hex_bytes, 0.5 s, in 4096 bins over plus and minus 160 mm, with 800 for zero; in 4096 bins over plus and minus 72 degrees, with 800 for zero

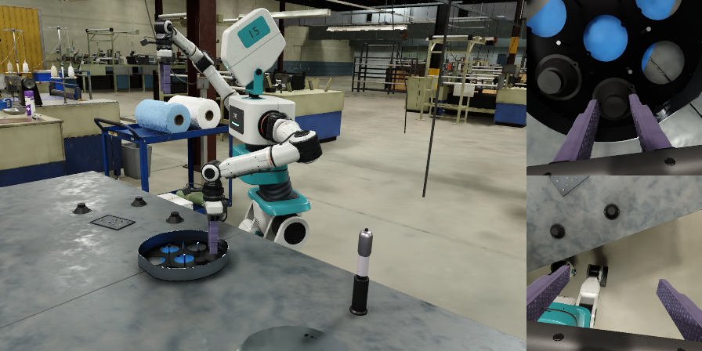R -422 146 1880, 0 100 0, -34 0 94, 128. L -150 606 1289, -1 100 -1, -22 1 98, 45. Base. Camera 1409, 1 27 96, 100 -3 0

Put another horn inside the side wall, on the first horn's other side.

75DBE28018008008000008468C85FA800800800A69800800800
